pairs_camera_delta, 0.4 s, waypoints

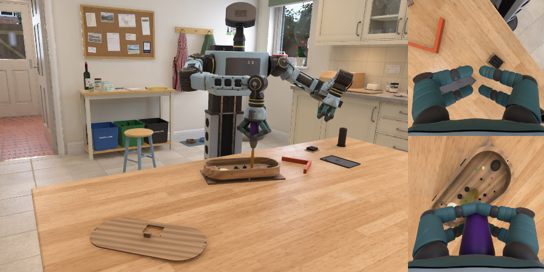R 196 15 1252, -4 97 23, 86 15 -49, 0, tips 19 -5 106, 19 6 105, -19 14 107, -19 -13 108. L 564 -71 1525, -36 89 29, 19 -24 95, 8, tips 19 12 109, 19 -12 109, -19 -12 109, -19 12 109. Base. Camera 1228, 2 -97 -25

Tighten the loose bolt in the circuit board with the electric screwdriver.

R: position x=-3 y=-2 z=+0 thumb thumb_x=+0 thumb_y=+7 thumb_z=-5 index index_x=+0 index_y=-10 index_z=-9 middle middle_x=+0 middle_y=-15 middle_z=-13 ring ring_x=+0 ring_y=+14 ring_z=-12 | L: position x=+0 y=+0 z=+0 grip=+1 thumb thumb_x=+0 thumb_y=+0 thumb_z=+0 index index_x=+0 index_y=+0 index_z=+0 middle middle_x=+0 middle_y=+0 middle_z=+0 ring ring_x=+0 ring_y=+0 ring_z=+0 | base forward=+0 left=+0 turn_left=+0.0
